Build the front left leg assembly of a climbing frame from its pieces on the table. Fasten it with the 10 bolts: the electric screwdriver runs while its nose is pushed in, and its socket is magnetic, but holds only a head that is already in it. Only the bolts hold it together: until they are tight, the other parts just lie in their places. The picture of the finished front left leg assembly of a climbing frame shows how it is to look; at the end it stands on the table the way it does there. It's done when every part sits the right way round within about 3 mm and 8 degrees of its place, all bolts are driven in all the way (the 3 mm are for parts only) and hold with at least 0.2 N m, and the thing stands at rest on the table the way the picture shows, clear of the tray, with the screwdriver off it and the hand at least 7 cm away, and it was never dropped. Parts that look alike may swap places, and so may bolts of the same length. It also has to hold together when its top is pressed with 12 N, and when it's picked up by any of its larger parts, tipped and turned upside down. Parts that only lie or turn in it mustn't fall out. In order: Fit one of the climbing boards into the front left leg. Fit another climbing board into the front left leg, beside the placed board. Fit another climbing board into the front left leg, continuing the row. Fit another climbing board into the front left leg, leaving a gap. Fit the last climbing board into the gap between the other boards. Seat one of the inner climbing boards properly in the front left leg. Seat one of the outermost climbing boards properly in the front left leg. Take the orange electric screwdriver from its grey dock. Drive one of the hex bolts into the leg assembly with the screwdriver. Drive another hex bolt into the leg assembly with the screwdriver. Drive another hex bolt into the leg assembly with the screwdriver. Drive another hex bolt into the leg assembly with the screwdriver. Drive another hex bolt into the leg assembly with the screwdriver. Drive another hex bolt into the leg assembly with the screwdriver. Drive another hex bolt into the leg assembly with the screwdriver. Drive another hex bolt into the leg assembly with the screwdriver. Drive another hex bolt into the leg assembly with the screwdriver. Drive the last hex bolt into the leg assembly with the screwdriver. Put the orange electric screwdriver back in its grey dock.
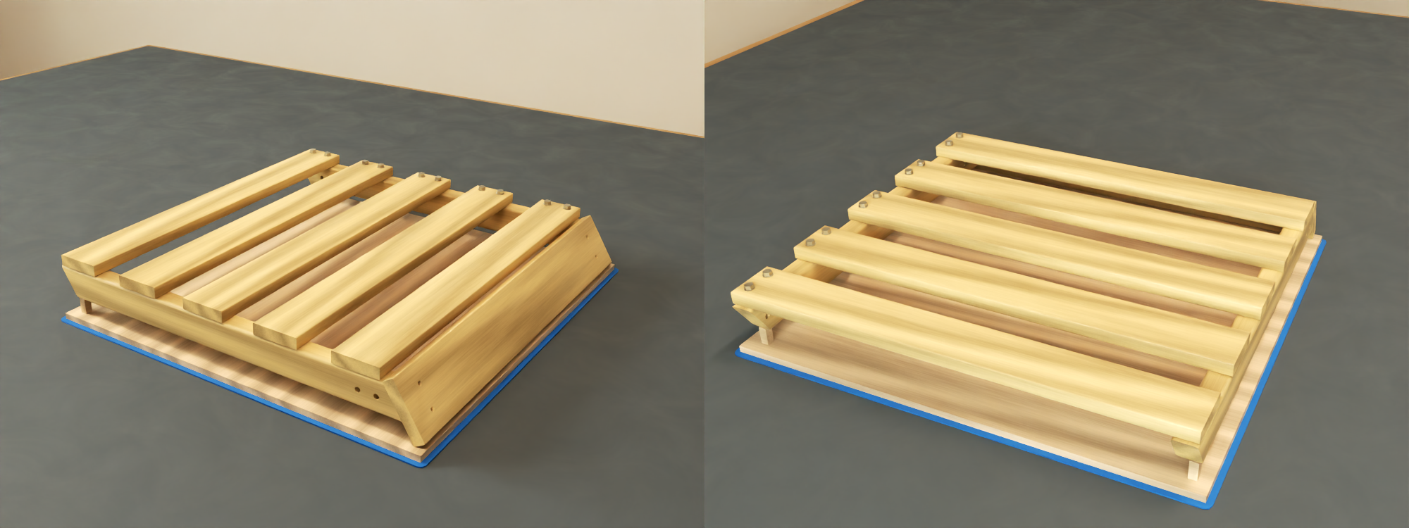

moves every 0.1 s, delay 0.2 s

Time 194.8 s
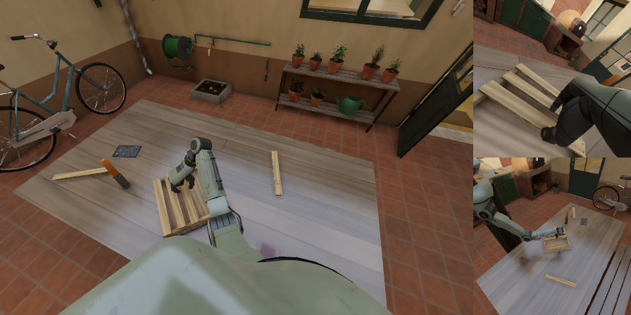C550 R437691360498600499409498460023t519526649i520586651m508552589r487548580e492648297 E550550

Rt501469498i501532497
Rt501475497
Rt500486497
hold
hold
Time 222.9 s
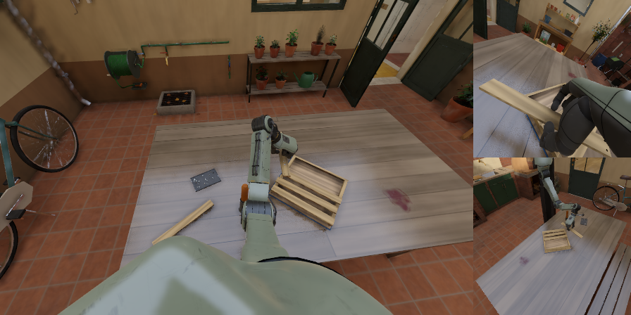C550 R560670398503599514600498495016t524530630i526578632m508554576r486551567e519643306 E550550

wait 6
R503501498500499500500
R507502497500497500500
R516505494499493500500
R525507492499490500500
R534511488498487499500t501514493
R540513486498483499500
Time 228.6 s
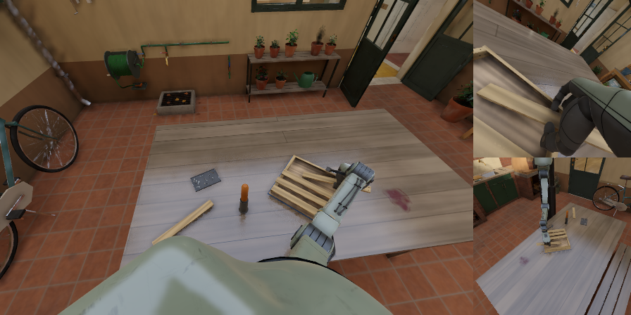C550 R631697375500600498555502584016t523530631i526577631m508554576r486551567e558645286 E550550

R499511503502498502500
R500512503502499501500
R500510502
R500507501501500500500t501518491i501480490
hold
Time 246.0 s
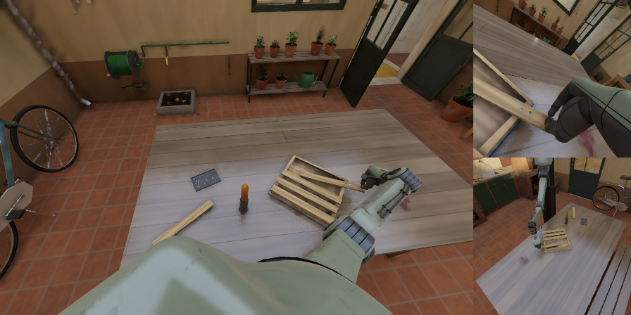C550 R658690367500600501547499588005t521539646i521576648m508552587r487549578e577629286 E550550

hold
hold
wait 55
R499501500
R499503500
R498506500
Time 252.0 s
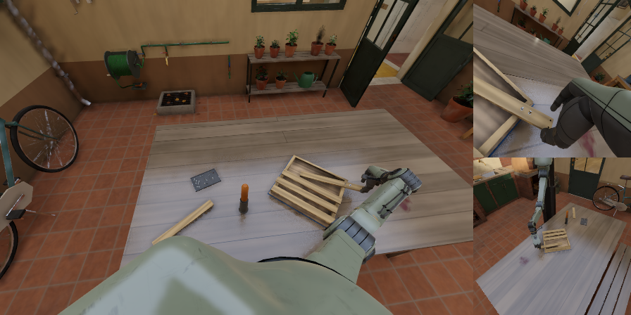C550 R658690367500600501546499589027t519524648i519588650m508552589r486549580e577629286 E550550

R498508501500501500500
R499509501
R499509500
R499506500
R499504500
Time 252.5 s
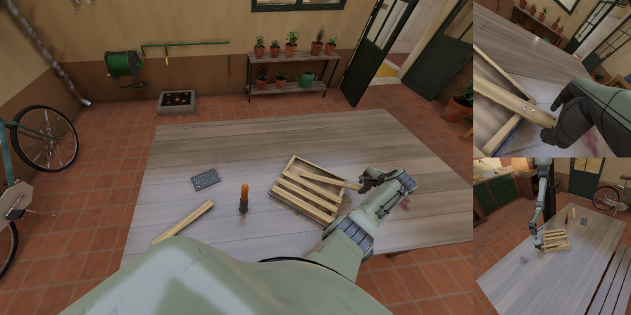C550 R657694367500600501547499589027t519524648i519588650m508552589r486549580e577630286 E550550

R500501500
hold
Rt500502500i500497500
Rt500505500i500494500
hold
Rt500504500i501494500
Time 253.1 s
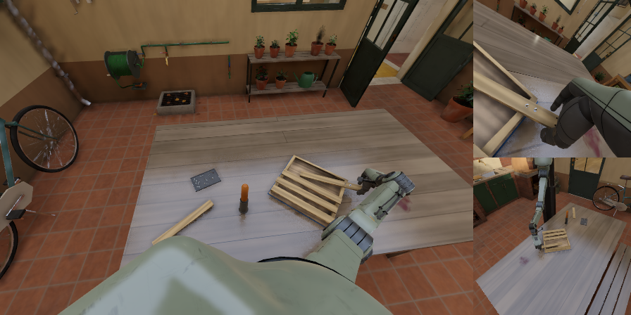C550 R657695367500600501546499589026t520525648i519588650m508552589r486549580e577630286 E550550

Rt500503500i501494500
Rt500503500i501494500
Rt500504500i501494500
Rt500504500i500500499
Rt500501500i500497499
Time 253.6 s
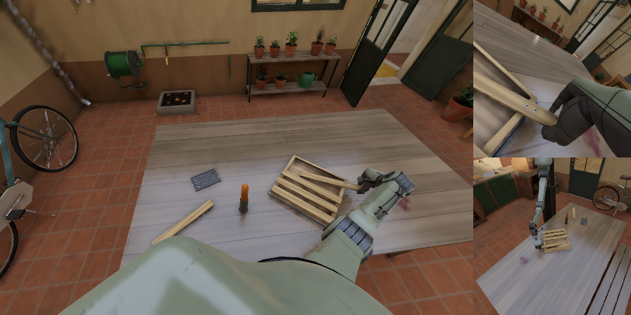C550 R657695367500600501547499589016t520530649i521579650m508553589r486549580e577630286 E550550

Rt500504499i500494499m500500499r500500499
Rt500508498i501489498m500499496r500500496
R501497498t501511497i502489497
R503492497i502489497m500500496r500500496
R504483494501501500500m500500496r500500497
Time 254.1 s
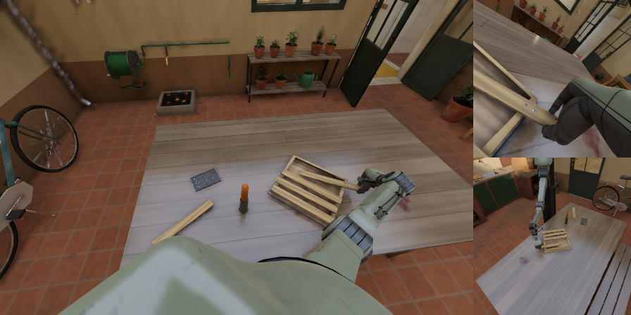C550 R657695367500600501546499589013t520532649i521575650m508552587r487549577e577630286 E550550

R504475492501502501500t500503500m500500496r500500497
R505468490500503502500t500502500m500500496r500501497
R499507502500499500500i500499500m500500496r500501497
R497523506500498499500t500502500i500498500m500500496r500501497
R497514503t500502500m500500497r500501497
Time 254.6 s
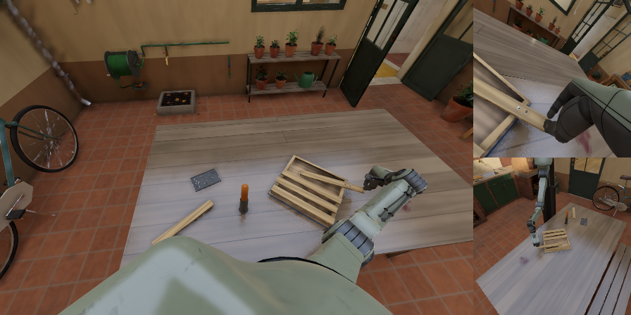C550 R659684364500600502549498587000t521542646i523564647m508552581r486549572e577631284 E550550

Rt499502500i500498500m500501497r500501497
Rt499502500i500498500
Rt499502500i500498500m500502499r500501498
Rt500503500i500497500
hold
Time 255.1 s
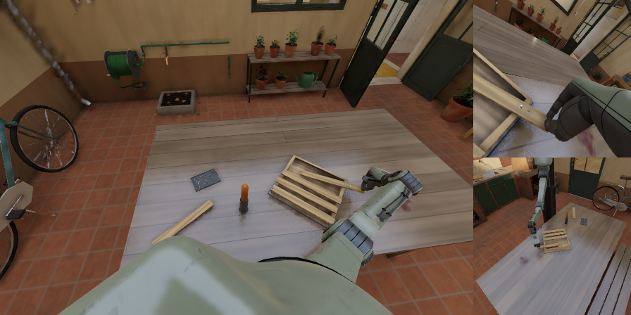C550 R658690365500600502548498588000t520545646i523562647m508553576r486551568e577631285 E550550

Rt500504499i500497499
Rt501505499i501496499
hold
Rt500504499
Rt500505499i500495499
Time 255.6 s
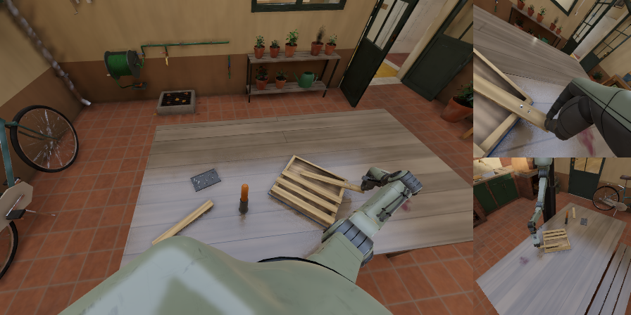C550 R658690365500600502548498588000t520546647i523561648m508555576r486552567e577631285 E550550

hold
Ri501495498
Rt500506498i501494498
Rt501507498i501494498
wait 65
Rt501505499i501496499m500499500r500500501
Rt500495500i499508501m500498505r500498505
Rt499483501i497521501m500498509r500500508
Rt500478501i497523501m500500507r500498510
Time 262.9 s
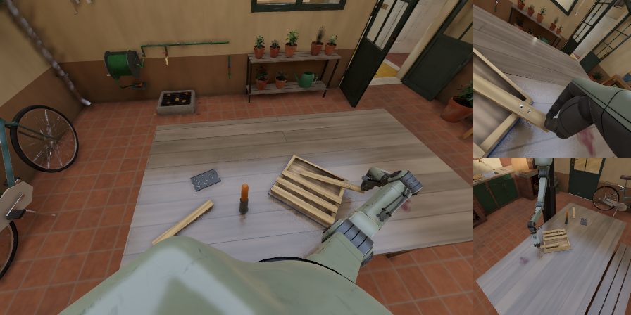C550 R658690365500600502548498588000t520545648i523562649m508553577r486551569e577631284 E550550

Rt500483501i498520500m500500505r500498508
hold
Ri499505500m499500503
Rm499500504
Rm500500503
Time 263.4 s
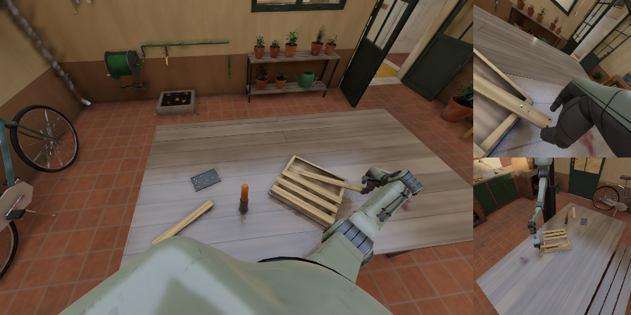C550 R658690365500600502548498588027t520524649i520588650m508552586r487548579e577631284 E550550

Rm500500502
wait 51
R499501501
R499502502500501500500
R498505502
R497507502499501500500
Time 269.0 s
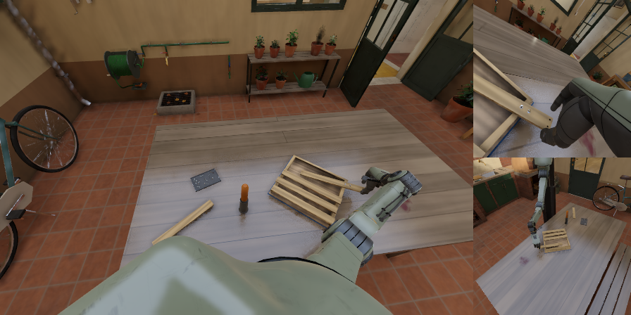C550 R658690365500600502548498588027t520524649i519589650m508552589r487548580e577631285 E550550

R498509502499502500500
R499509501
R499508501500501499500
R499506500
R499504500
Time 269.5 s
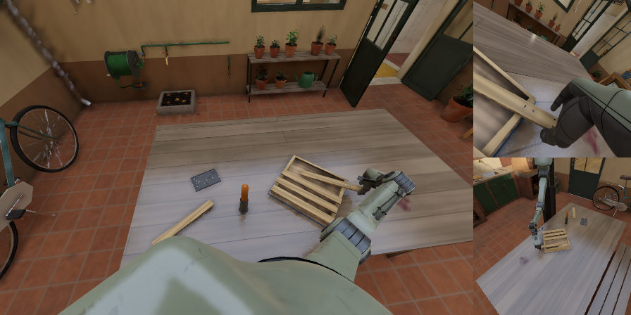C550 R657695366500600501550499587027t520524649i519589650m508552589r487548580e575632285 E550550

hold
hold
Rt500501500i500498500
R500500499t500505500i500495500
Ri501494500
Rt500505500i501494500
